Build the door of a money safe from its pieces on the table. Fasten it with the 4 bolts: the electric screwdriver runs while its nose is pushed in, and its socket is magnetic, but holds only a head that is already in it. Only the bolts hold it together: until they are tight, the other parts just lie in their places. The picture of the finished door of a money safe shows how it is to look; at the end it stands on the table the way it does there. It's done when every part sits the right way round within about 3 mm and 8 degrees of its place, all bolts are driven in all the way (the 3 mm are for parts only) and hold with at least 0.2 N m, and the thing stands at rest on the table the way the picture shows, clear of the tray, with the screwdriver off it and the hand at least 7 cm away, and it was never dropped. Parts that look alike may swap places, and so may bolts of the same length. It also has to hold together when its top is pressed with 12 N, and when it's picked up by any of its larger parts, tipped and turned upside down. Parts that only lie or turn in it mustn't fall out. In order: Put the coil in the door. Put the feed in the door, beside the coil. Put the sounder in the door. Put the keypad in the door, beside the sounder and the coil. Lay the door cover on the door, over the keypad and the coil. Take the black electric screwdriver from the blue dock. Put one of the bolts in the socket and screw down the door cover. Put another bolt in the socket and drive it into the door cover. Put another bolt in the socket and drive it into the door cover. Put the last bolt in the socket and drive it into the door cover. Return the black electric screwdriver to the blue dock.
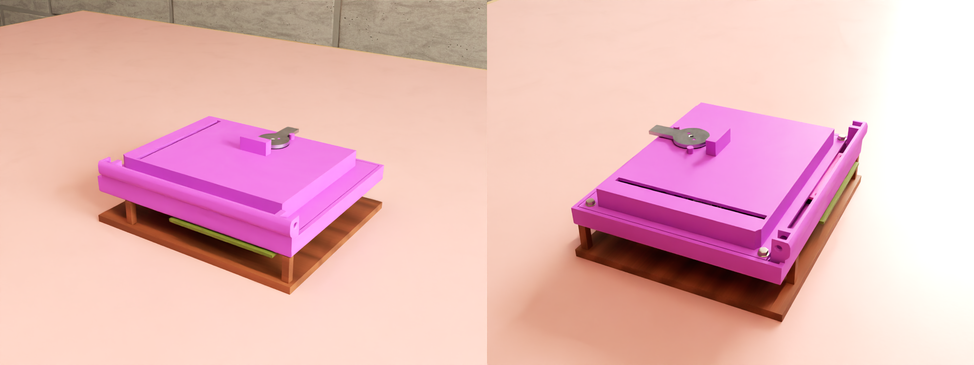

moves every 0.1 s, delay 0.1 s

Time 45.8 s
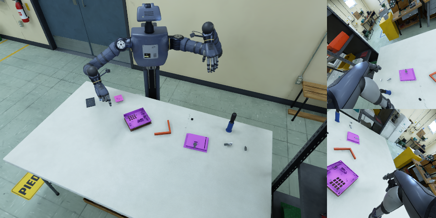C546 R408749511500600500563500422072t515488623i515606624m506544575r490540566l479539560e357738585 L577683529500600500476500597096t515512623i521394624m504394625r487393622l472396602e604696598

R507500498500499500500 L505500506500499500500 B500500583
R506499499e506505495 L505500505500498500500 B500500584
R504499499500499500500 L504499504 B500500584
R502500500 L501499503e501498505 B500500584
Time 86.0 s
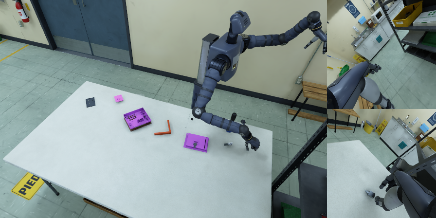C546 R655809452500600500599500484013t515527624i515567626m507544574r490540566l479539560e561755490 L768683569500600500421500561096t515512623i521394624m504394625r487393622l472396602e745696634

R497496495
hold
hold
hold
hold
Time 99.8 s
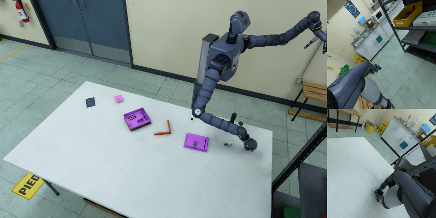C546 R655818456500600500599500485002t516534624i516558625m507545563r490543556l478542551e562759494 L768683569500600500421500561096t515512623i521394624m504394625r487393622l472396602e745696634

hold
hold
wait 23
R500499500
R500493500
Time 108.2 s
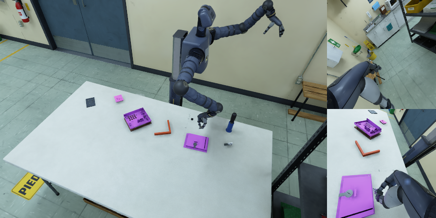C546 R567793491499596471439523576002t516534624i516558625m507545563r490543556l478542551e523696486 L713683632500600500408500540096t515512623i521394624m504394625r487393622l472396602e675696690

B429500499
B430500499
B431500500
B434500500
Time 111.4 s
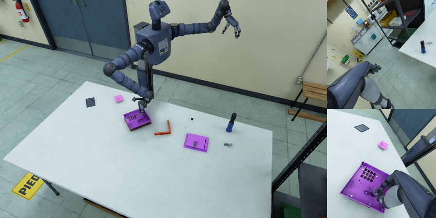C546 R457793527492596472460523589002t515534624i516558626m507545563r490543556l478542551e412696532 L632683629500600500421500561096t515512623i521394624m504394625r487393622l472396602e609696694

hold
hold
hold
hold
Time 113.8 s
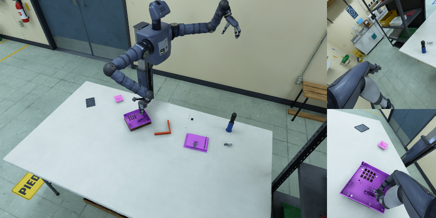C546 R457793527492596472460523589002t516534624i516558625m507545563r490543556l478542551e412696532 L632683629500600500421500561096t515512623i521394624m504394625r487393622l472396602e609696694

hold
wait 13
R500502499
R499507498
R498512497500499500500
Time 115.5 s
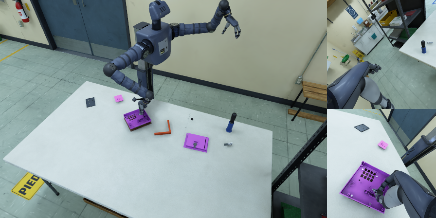C546 R457794526492596472460523589002t516534624i516558625m507545563r490543556l478542551e412697533 L632683629500600500421500561096t515512623i521394624m504394625r487393622l472396602e609696694

R498516496
R499517497500499500500
R499515499
R500511500
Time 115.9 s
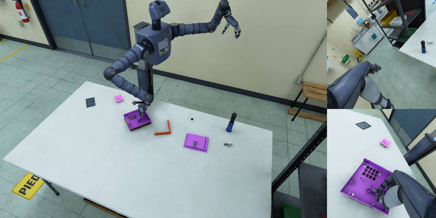C546 R456801525493596472459522588002t516534624i516558625m507545563r490543556l478542551e411705534 L632683629500600500421500561096t515512623i521394624m504394625r487393622l472396602e609696694

hold
hold
R500500500
hold
hold
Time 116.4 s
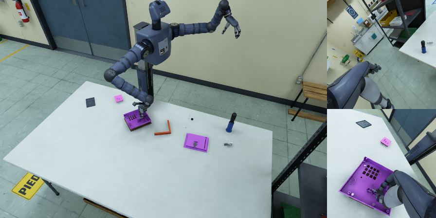C546 R456803525493596472458523588002t516534624i516558625m507545563r490543556l478542551e411709534 L632683629500600500421500561096t515512623i521394624m504394625r487393622l472396602e609696694

hold
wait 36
R500500500501499504500
R501502499502498510500
R502504499503497511500
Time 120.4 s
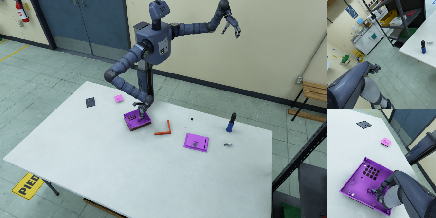C546 R456803525491596473457521588002t516534624i516558625m507545563r490543556l478542551e411712535 L632683629500600500421500561096t515512623i521394624m504394625r487393622l472396602e609696694

R502506499502497510500
R502506499501498507500
R501504500t502512496
R500503500500500501500
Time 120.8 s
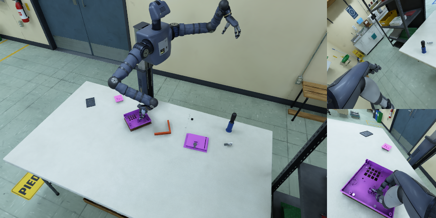C546 R456805524478594476452511587002t516534624i516558625m507545563r490543556l478542551e414728537 L633683629500600500421500561096t515512623i521394624m504394625r487393622l472396602e609696694

R500503500
R500502501
R499501502t501511497
R499501502501500501500
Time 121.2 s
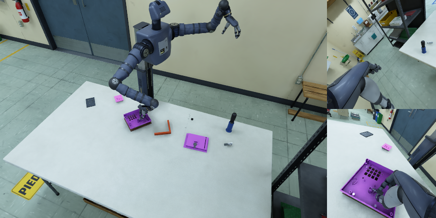C546 R456806525478594476452511587002t517534624i516558625m507545563r490543556l478542551e414728537 L632683629500600500421500561096t515512623i521394624m504394625r487393622l472396602e609696694

R500500501504500502500
R500500500508500504500
R501501498511500506500e514513498
R503501497512500507500e518512495
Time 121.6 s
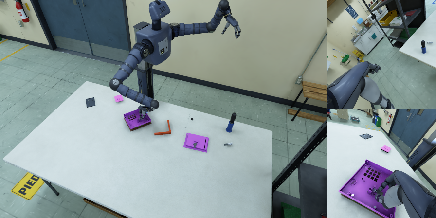C546 R456806525474595483452502587003t516533624i516557625m507545563r490543556l478542551e418733537 L632683629500600500421500561096t515512623i521394624m504394625r487393622l472396602e609696694

R504501497511500506500e519510494
R503500498508500503500t500512496
R502499499503500500500e505497496
R501500500500500497500
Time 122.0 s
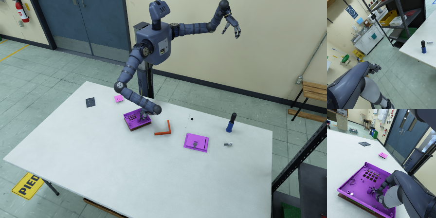C546 R457807524467594497452486587002t516534624i516558625m507545563r490543556l478542551e423735535 L633683629500600500421500561096t515512623i521394624m504394625r487393622l472396602e609696694

R500499500500500495500e495489497
R499500500502500494500
R498500499503500493500
R498501499504500492500
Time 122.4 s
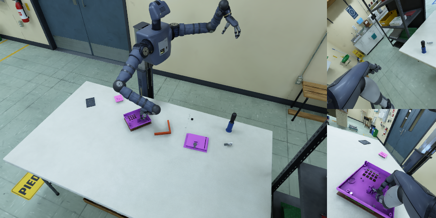C546 R457807524473596498451488586002t516534624i516558625m507545563r490543556l478542551e422731534 L632683629500600500421500561096t515512623i521394624m504394625r487393622l472396602e609696694

R498500499504500491500
R497500499504500492500
R497500498503500494500
hold
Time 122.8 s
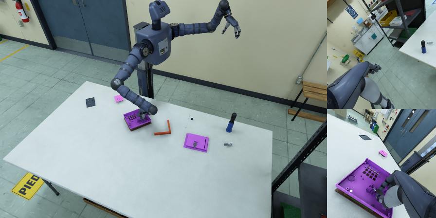C546 R456807524485599504450489586002t516534624i516558625m507545563r490543556l478542551e418727534 L632683629500600500421500561096t515512623i521394624m504394625r487393622l472396602e609696694

R498501499499500501500
R499501499499500503500
R500501500
hold
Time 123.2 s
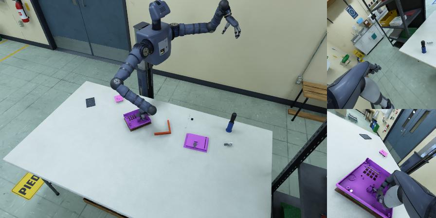C546 R456807524486599504450489586002t515535624i516558625m507545563r490543556l478542551e418727534 L633683629500600500421500561096t515512623i521394624m504394625r487393622l472396602e609696694

hold
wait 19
Rt502511497
hold
hold
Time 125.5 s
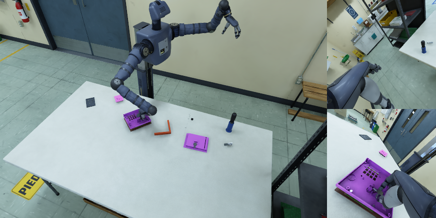C546 R456807524485599504450489586002t516534624i516558625m507545563r490543556l478542551e418727534 L633683629500600500421500561096t515512623i521394624m504394625r487393622l472396602e609696694

hold
hold
Rt501512496
hold
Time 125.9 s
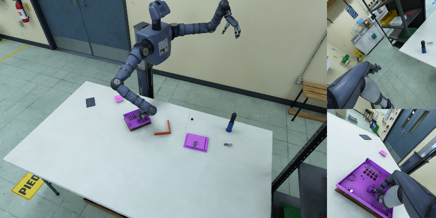C546 R456807524485599504450489586002t516534624i516558625m507545563r490543556l478542551e418727534 L632683629500600500421500561096t515512623i521394624m504394625r487393622l472396602e609696694

hold
hold
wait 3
R500500500
hold
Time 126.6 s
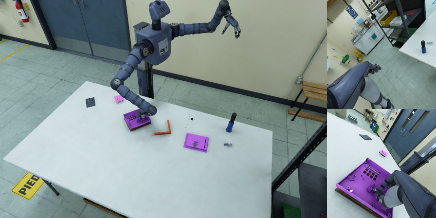C546 R456807524485599504450489586002t516535624i516558625m507545563r490543556l478542551e418727534 L632683629500600500421500561096t515512623i521394624m504394625r487393622l472396602e609696694

Rt500511496
hold
hold
hold
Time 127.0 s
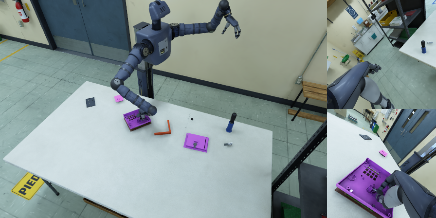C546 R456807524485599504450489586002t516534624i516558625m507545563r490543556l478542551e418728534 L632683629500600500421500561096t515512623i521394624m504394625r487393622l472396602e609696694

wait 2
R500497500499500500500
R500494500498500501500t500511497
R500493501495501501500
R500493502492501502500
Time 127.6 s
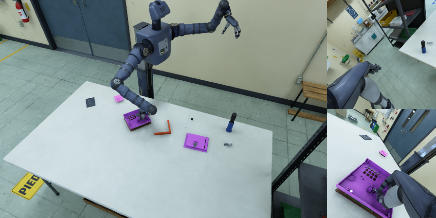C546 R456806524485599503450490586002t516534624i516558625m507545563r490543556l478542551e418727534 L632683629500600500421500561096t515512623i521394624m504394625r487393622l472396602e609696694

R499494503487501503500
R500495503484501504500
R500496503486501503500
R500497503490501502500
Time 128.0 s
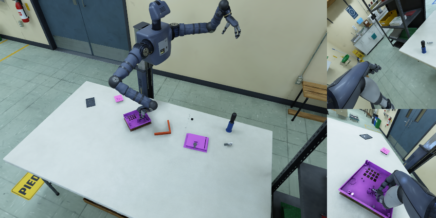C546 R456804524480597485451503587002t515534624i516558625m507545563r490543556l478542551e416722534 L632683629500600500421500561096t515512623i521394624m504394625r487393622l472396602e609696694

R500498502494501501500
Rt502511496
hold
Rt502511497
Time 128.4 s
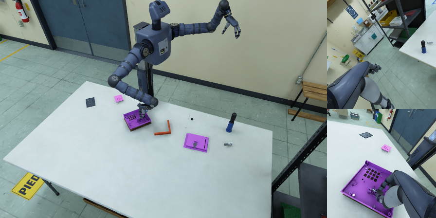C546 R456803525478594476452511587002t515534624i516558625m507545563r490543556l478542551e415720534 L632683629500600500421500561096t515512623i521394624m504394625r487393622l472396602e609696694

hold
hold
hold
hold
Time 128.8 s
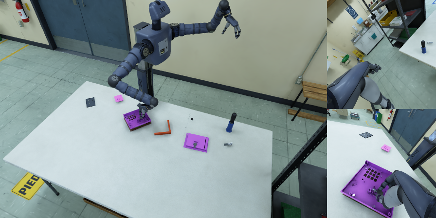C546 R456803525478595476452511587002t516534624i516558625m507545563r490543556l478542551e415720534 L632683629500600500421500561096t515512623i521394624m504394625r487393622l472396602e609696694

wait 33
R500498500
R501492503
R503486508501500500500
R507487518504500498500
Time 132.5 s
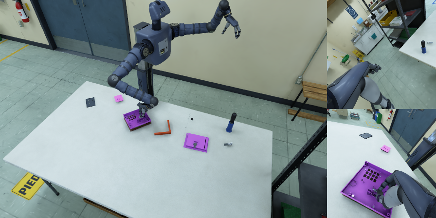C546 R456800526478595476452511587002t516534624i516558625m507545563r490543556l478542551e415719533 L632683629500600500421500561096t515512623i521394624m504394625r487393622l472396602e609696694

R511492527506500495500
R512498530506500494500
R512502531506501495500
R514510535508501494500
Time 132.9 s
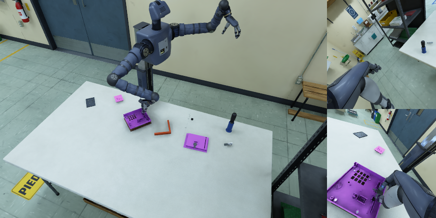C546 R461798537485597483453508588002t516534624i516558625m507545563r490543556l478542551e414717533 L632683629500600500421500561096t515512623i521394624m504394625r487393622l472396602e609696694

R516518540509500493500
R516523539508500493500
R514525534507501493500
R511523525506501495500
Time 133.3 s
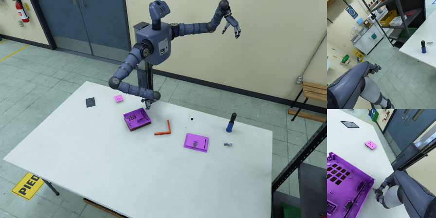C546 R469806554494600495454502589002t516534624i516558625m507545563r490543556l478542551e415725535 L632683629500600500421500561096t515512623i521394624m504394625r487393622l472396602e609696694

R507520517504500497500
R504516509502500498500
R502512504
R501510501
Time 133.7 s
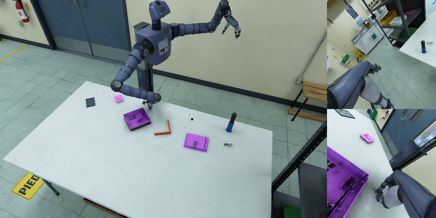C546 R472814560499600500454499589002t516534624i516558625m507545563r490543556l478542551e417734538 L632683629500600500421500561096t515512623i521394624m504394625r487393622l472396602e609696694

R500509500
R499506500
hold
R500500500
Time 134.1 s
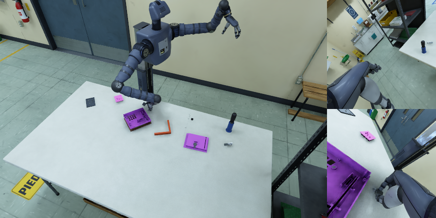C546 R472818561499600500454499589002t516534624i516558625m507545563r490543556l478542551e417736539 L632683629500600500421500561096t515512623i521394624m504394625r487393622l472396602e609696694

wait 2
Rt501508498i501493498
Rt500502500i500498500
Rt500499500i500501500
Rt500497500i500502500
Rt500497499i500503499
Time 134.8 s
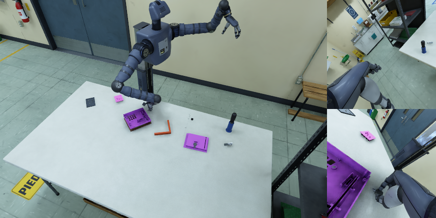C546 R472818561499600500454499589005t515533625i516560626m507545563r490543556l478542551e417736539 L632683629500600500421500561096t515512623i521394624m504394625r487393622l472396602e609696694

Rt500495500i499506500m500500501r500500501l500500501
Rm500498504r500500503l500499503
Rm500497505r500499503
Rm500500505r500498507l501498505
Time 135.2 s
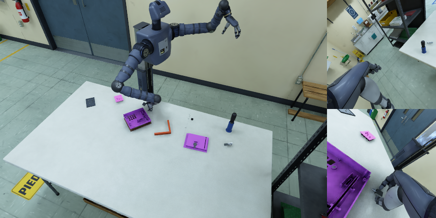C546 R472818561499600500454499589011t515528624i515566626m507544566r490542558l478541553e417736539 L632683629500600500421500561096t515512623i521394624m504394625r487393622l472396602e609696694

Rm500500504l500499503
Rr500500504l500500503
Rm499500502r500500502l500500502
Rm499500502r500500502
Rm500500502l500500502
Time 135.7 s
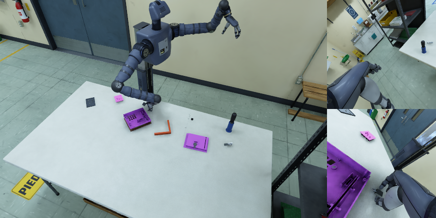C546 R472818561499600500454500589012t515527624i515566626m506543571r490540565l478540558e417736539 L632683629500600500421500561096t515512623i521394624m504394625r487393622l472396602e609696694

Rm500500502
Rm500500502l501499501
hold
hold
Rm500501501
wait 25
R500494500
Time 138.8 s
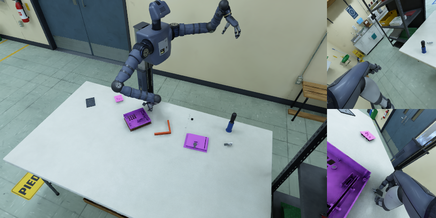C546 R472818561499600500454499589012t515527624i515566626m506544574r490540566l479539559e417736539 L632683629500600500421500561096t515512623i521394624m504394625r487393622l472396602e609696694

R501486501
R504480502
R506478504500500499500
R508478505
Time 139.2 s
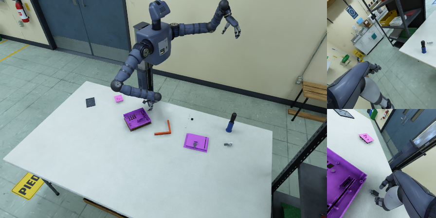C546 R473811561499600500454500589012t515527624i515566626m506544574r490540566l479539559e417733538 L632683629500600500421500561096t515512623i521394624m504394625r487393622l472396602e609696694

R509480505
R507492503
R502507502
R499510501
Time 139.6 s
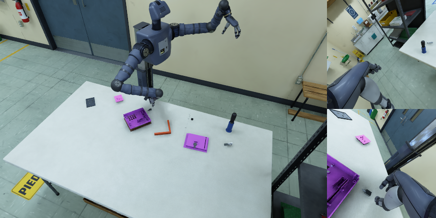C546 R476806563500600500454500589012t515527624i515566626m506544574r490540566l479539559e418732537 L633683629500600500421500561096t515512623i521394624m504394625r487393622l472396602e609696694

hold
hold
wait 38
R499501499
R496505497500499500500
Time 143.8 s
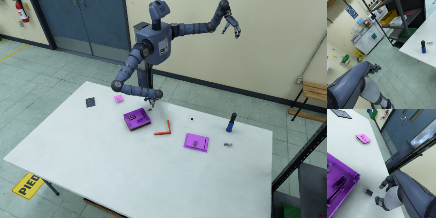C546 R476808563500600500454500589012t515527624i515566626m506544574r490540566l479539559e418734537 L632683629500600500421500561096t515512623i521394624m504394625r487393622l472396602e609696694

R492510496
R491513495500498500500
R492514495
R495514497
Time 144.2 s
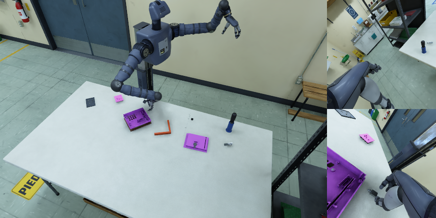C546 R472813561500600500452500588012t515527624i515566626m506544574r490540566l479539559e417734538 L632683629500600500421500561096t515512623i521394624m504394625r487393622l472396602e609696694

R497512499
R499510500
R499508500
hold
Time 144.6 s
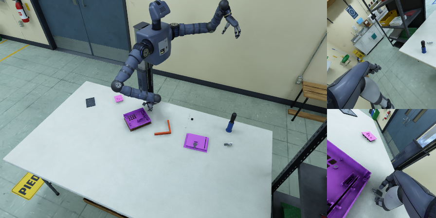C546 R472817561500600500452500588012t515527624i515566626m506544574r490540566l479539559e417735539 L632683629500600500421500561096t515512623i521394624m504394625r487393622l472396602e609696694

R500501500
Rt500502500i500497500
Rt500505500i501493500
Rt500505500
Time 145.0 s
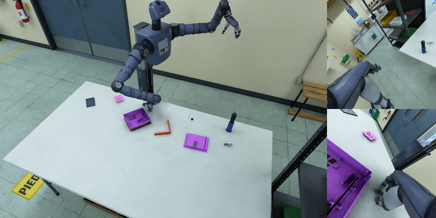C546 R471818561500600500452500588011t515528625i515565626m506544574r490540566l479539559e417736539 L632683629500600500421500561096t515512623i521394624m504394625r487393622l472396602e609696694

Rt500505500i501493500
Rt500505500i501493500
Rt500501499i500497499
Rt500505498i501494497m500500499r500500499
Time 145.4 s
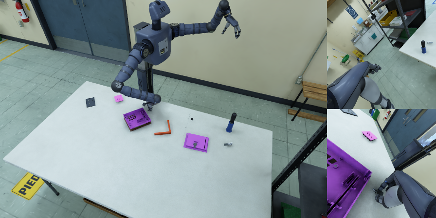C546 R471818561500600500452500588003t515532625i516558627m506544574r490540566l479539559e417736539 L632683629500600500421500561096t515512623i521394624m504394625r487393622l472396602e609696694

Rt500510497i501490496m500500497r500500497l500500498
Rt501513496i502489496
Rm500500497r500500497l501500497
Ri502489496m500500497r500500497
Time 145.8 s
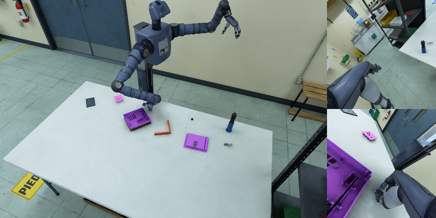C546 R471818560500600500452500588002t515533624i516557625m506544572r490540563l479539558e417736539 L632683629500600500421500561096t515512623i521394624m504394625r487393622l472396602e609696694

Rm500500497l501501497
Rm500500497r500500497
Rm500500497l500500498
Rt502511497m500500497r500501497l500500498
Rm500500497
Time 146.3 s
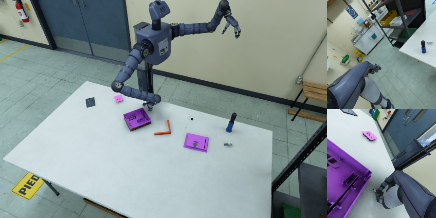C546 R471818561500600500452500588002t515534624i516557625m506544567r490540559l479539554e417736539 L632683629500600500421500561096t515512623i521394624m504394625r487393622l472396602e609696694

Rm500500497r500501498l500501498
hold
Rm500501498r499501499l500501499
Rr499501499
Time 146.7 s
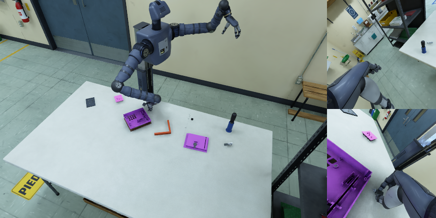C546 R471818561500600500452500588002t515533624i516557625m507545563r490542557l479541551e417736539 L632683629500600500421500561096t515512623i521394624m504394625r487393622l472396602e609696694

Rl500501499
Rr500501499
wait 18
Rt502512496
hold
hold
Rt502511497
